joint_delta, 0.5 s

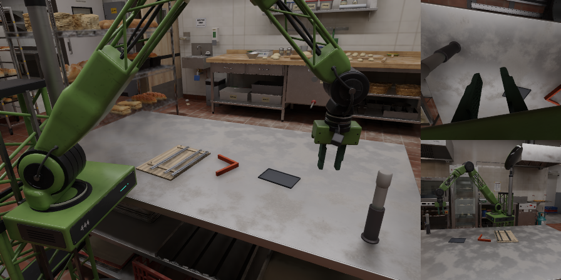R joints -13 37 101 6 43 -91, 828 193 215, -3 6 -100, -99 -16 2, 35. Torso joints 621. Base. Camera 701 -578 601, -25 89 -38, 96 26 -3

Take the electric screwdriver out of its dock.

R529527357461611646518
